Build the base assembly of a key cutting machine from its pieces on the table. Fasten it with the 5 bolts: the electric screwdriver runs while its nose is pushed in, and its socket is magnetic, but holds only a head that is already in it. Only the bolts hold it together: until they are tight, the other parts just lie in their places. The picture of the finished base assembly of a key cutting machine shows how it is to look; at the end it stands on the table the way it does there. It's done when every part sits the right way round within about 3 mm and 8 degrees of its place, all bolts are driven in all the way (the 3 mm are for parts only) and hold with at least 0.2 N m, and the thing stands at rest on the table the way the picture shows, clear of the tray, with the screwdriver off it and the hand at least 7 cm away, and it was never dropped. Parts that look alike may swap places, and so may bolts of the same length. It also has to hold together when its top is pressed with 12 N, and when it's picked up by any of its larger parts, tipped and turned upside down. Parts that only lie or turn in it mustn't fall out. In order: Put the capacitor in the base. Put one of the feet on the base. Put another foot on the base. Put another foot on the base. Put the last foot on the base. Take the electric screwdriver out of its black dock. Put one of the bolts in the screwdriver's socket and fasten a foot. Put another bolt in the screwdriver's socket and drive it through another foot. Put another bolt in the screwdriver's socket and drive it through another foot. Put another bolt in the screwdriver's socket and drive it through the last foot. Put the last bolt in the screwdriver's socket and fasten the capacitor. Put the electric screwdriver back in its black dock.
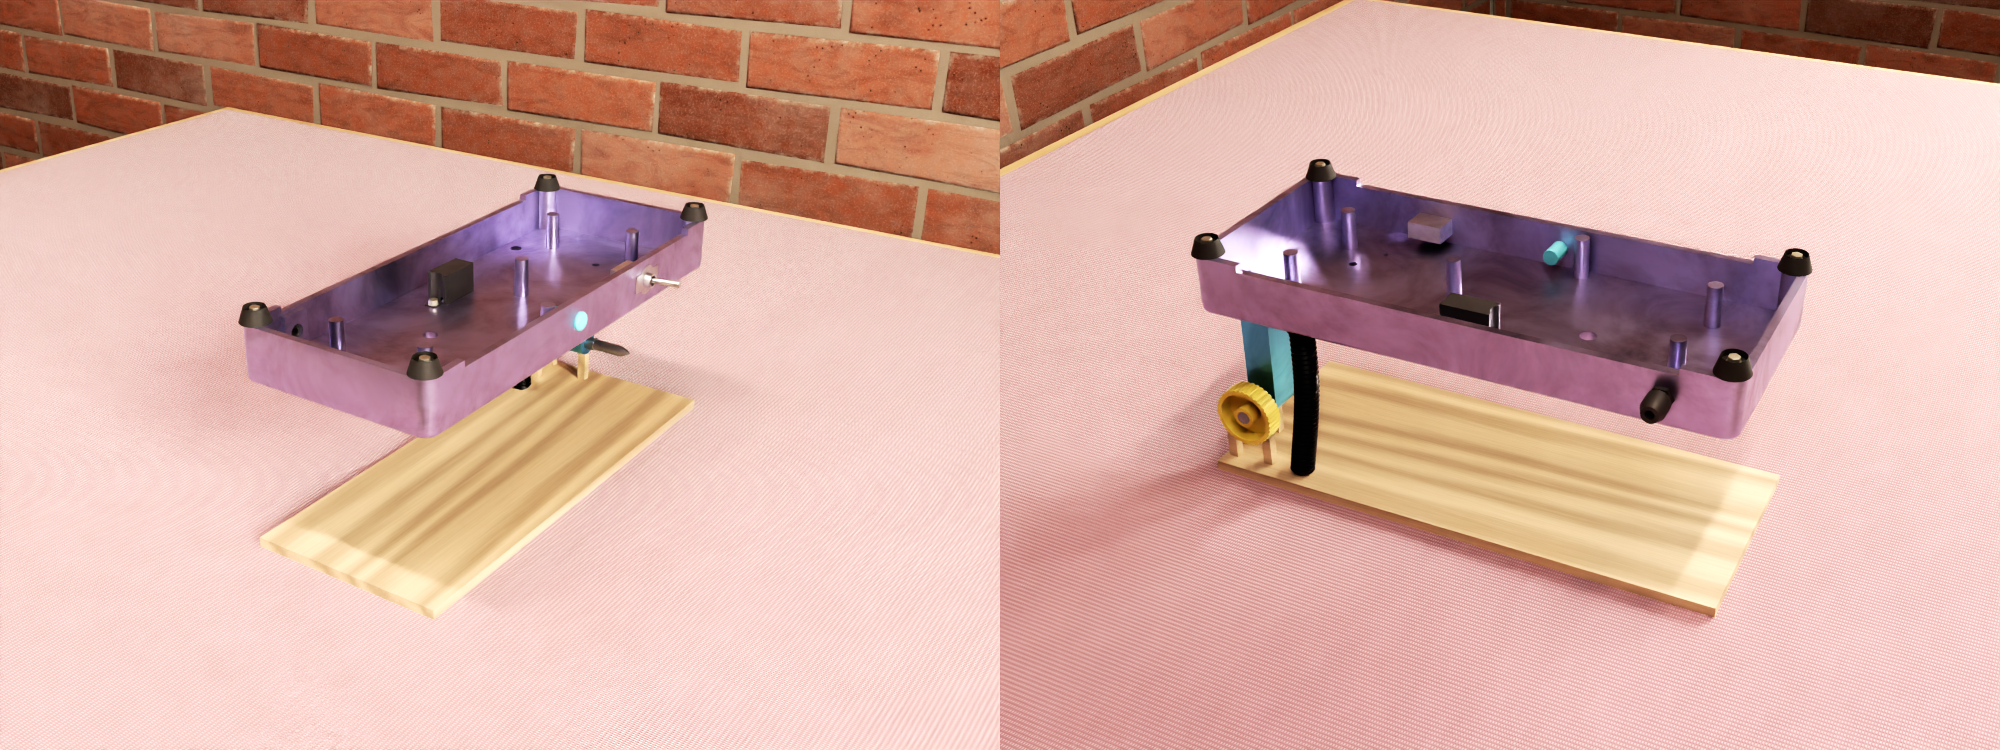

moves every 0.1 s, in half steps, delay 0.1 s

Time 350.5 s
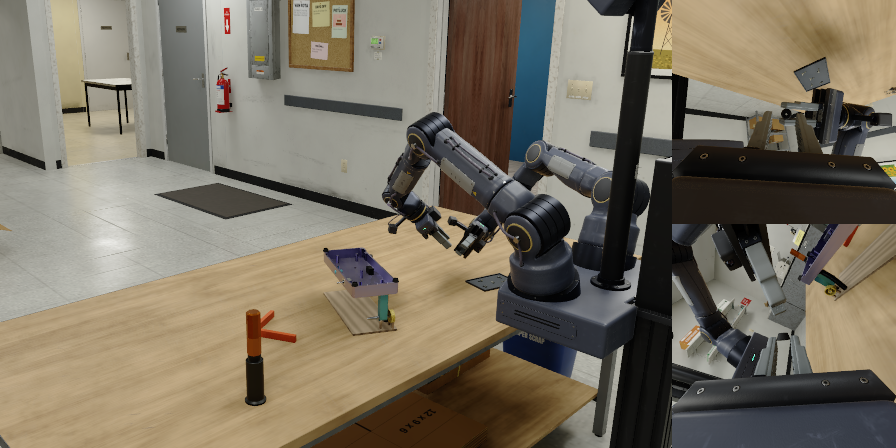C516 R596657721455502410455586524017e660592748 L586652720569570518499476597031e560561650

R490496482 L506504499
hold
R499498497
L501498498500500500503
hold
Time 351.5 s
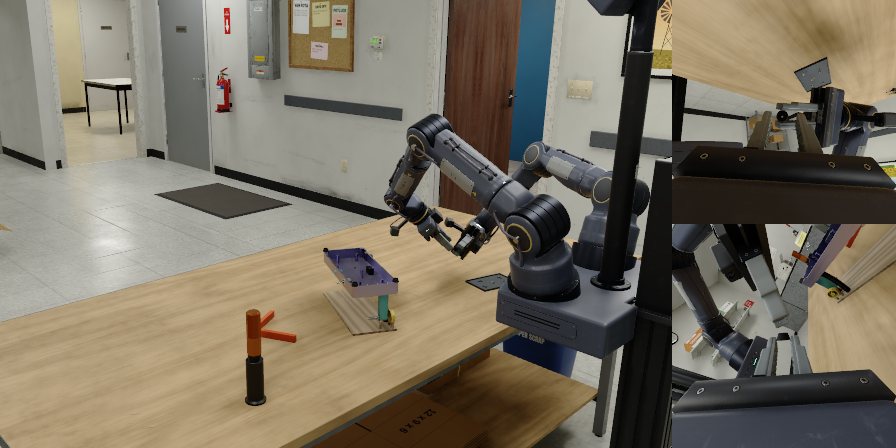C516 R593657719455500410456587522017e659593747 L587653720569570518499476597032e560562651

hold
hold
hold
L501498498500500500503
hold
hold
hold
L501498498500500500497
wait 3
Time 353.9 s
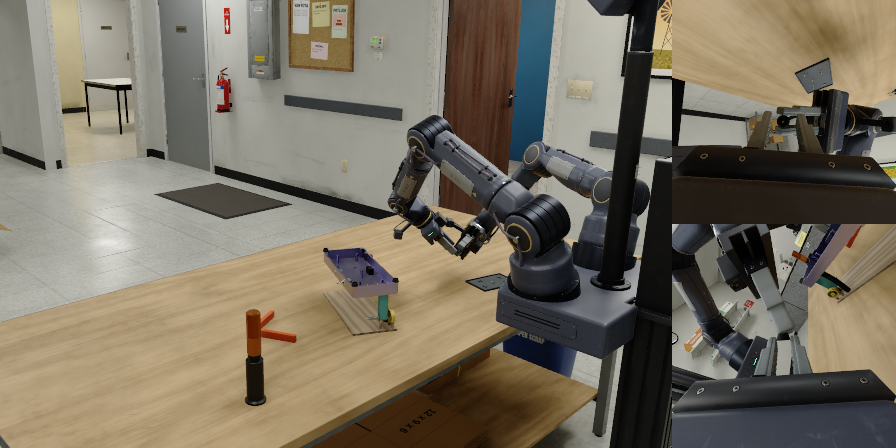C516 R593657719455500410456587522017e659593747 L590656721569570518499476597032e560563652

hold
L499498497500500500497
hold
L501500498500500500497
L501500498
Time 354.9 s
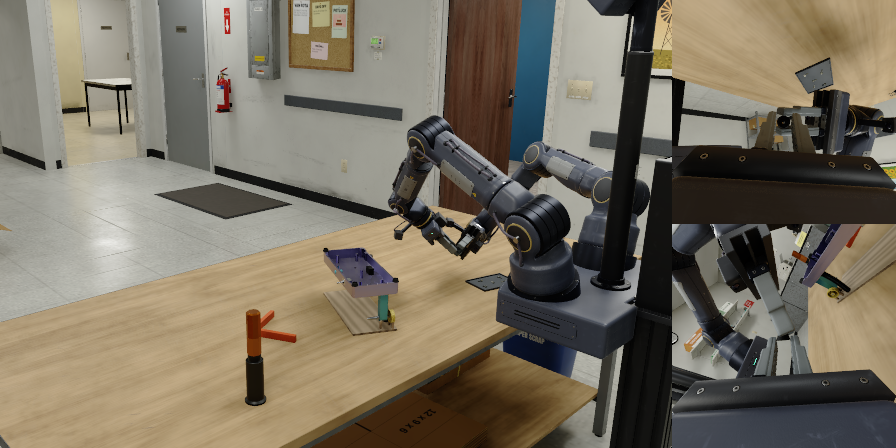C516 R593657719455500410456587522017e659593747 L590656721569570518499476597020e560563652

hold
L501498498500500500497
hold
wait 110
R501500498500500500511
hold
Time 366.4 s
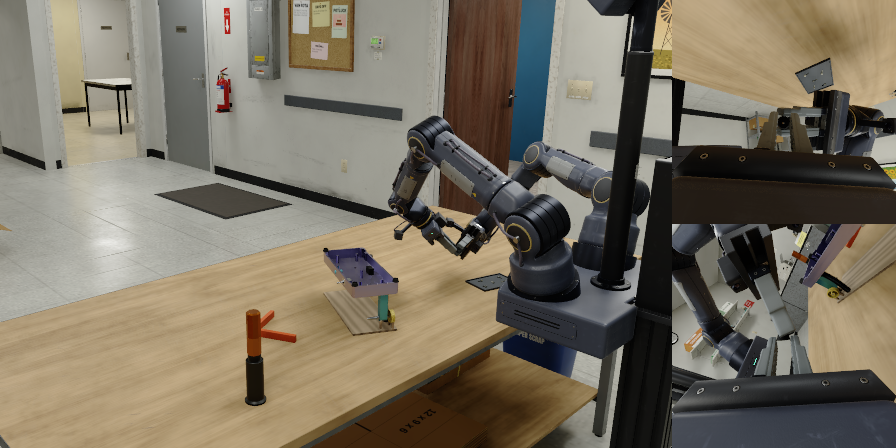C516 R593657719455499410456587522017e659593747 L590657721569570518499476597015e560563652

hold
hold
hold
L499498497501500498497
R503498499
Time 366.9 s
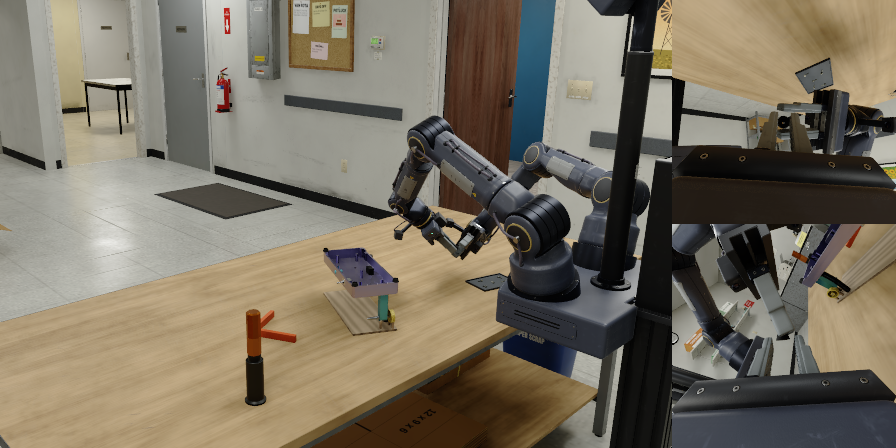C516 R593657719455499410456587521028e659594747 L590656721569570518499476597015e560563652

R509498512 L493490496
R518500528505500503500 L484482495501500503500
R526510535526500511500 L469480497506504509500
R528522531547496519500 L456484503511508516500
R532528529558492524500 L439490512517512527500
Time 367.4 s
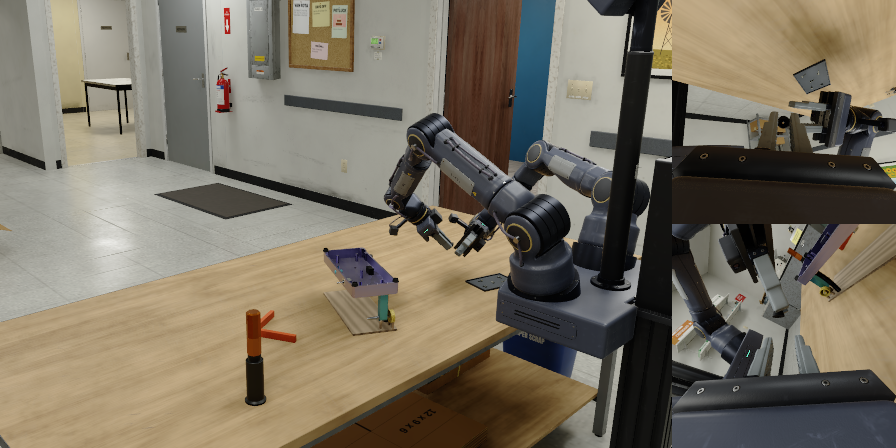C516 R597658725455505411452583529028e661592748 L586654720568571519501474596015e560561650

R534532528566488526497 L430496518521518534500
R537534532568482528500 L425498522521520539500
R537534532567476525500 L426498520521520539500
R538534533568470523497 L424498524518522539500
R538532533565468521500 L425498522515522540500
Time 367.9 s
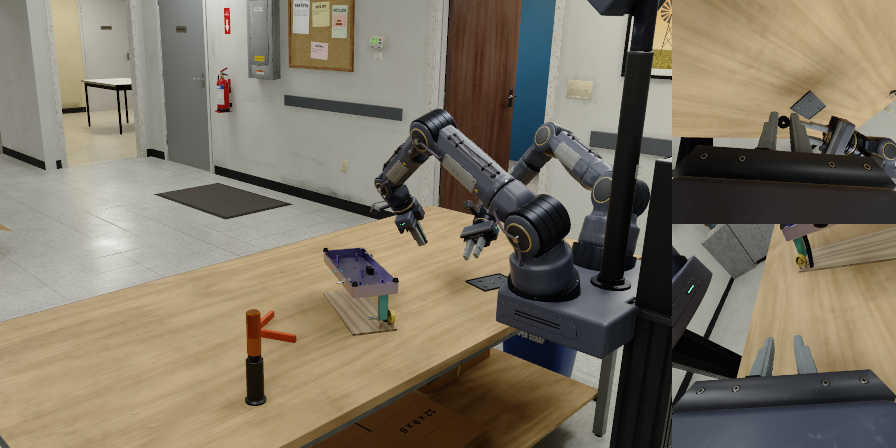C516 R606667734461547421430541559025e665578747 L568653726547585524526461588015e562559650

R537532535562464517497 L425498522514522539500
R539530536563460513500 L425496522512522538500
R539530536559456511497 L426496520509524539500
R538528537557452507500 L426496520508524540500
R538526537557450502497 L424496521505524541500
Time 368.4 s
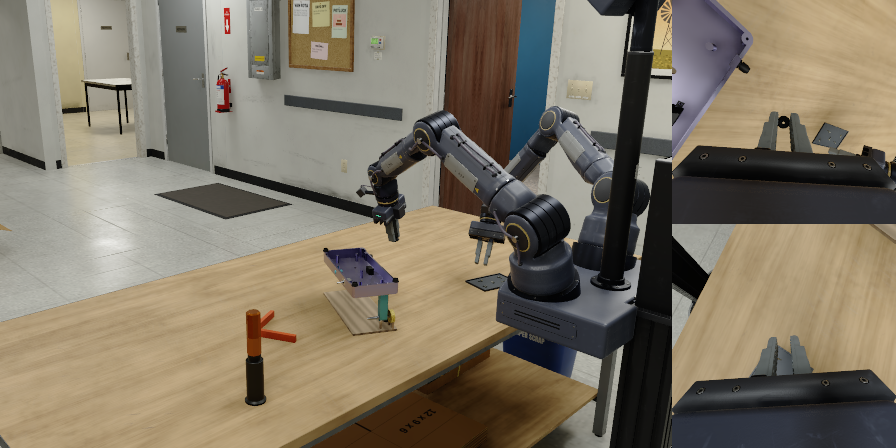C516 R618677745476584451406494534016e667566742 L545652733516595528561469573015e564560653

R538526537555448499500 L424494521504524540500
R538526537553446495497 L424496521503526542500
R536524536548448490500 L430500518499524539500
R532530532541454487497 L447512514500518531500
R526538523531464488500 L469524509500510519500
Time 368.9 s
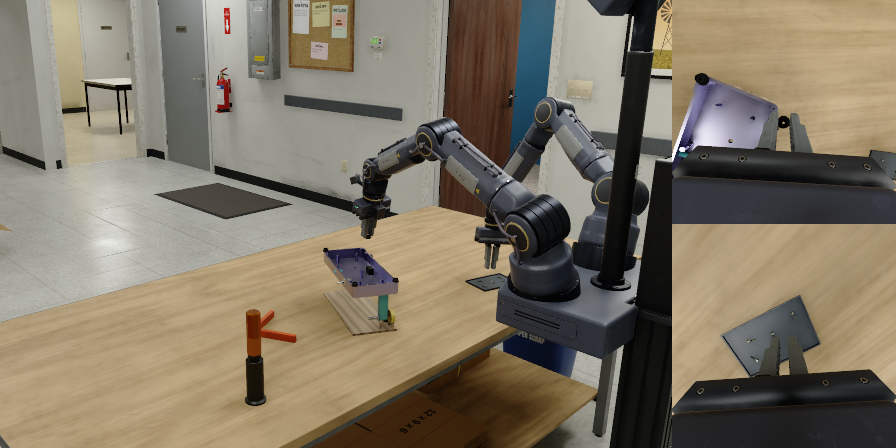C516 R627685755495599490402493481005e661558736 L525652739487595529583494555015e566564658

R516540512517480492504 L486530503499504509500
R506534501 L496522500500502504500
R501520498 L500512496
R501504498502500501500
hold
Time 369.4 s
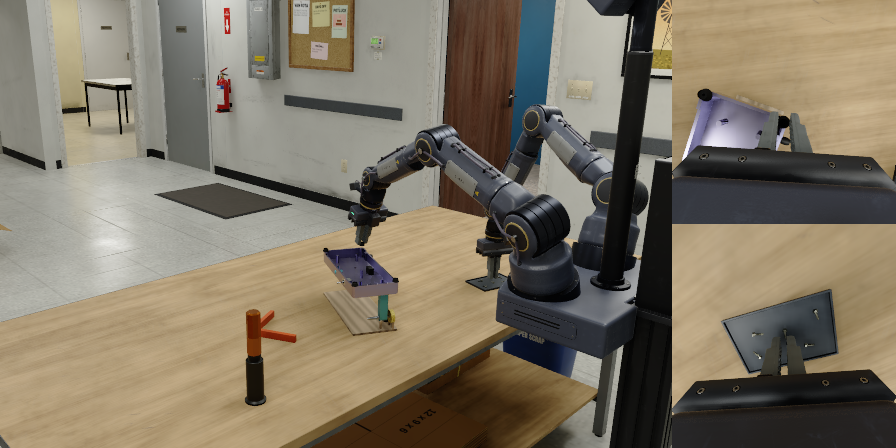C516 R630693758500600500405500469007e652563735 L522658740482594529585500552015e566569661

R501498498500500500500
hold
hold
R499498497
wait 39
L501500498
L500504496
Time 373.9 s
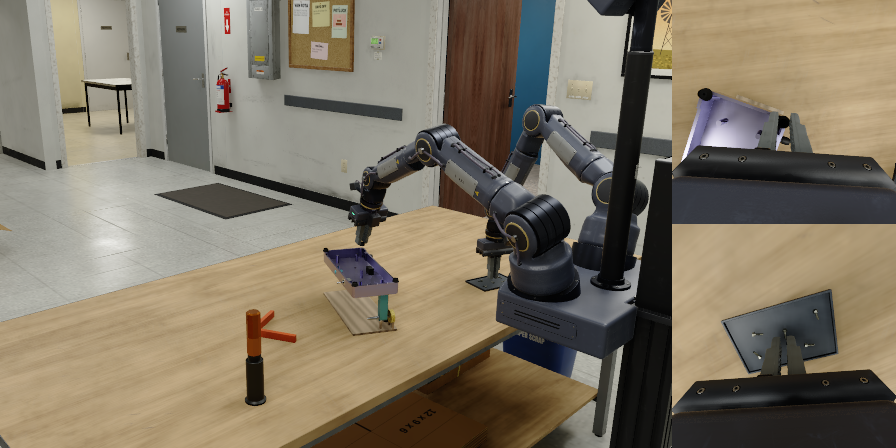C516 R630693758500600500405500468007e652563735 L522658740482594529585500552015e566568661

L500508496
L500510496
L500508496
hold
hold
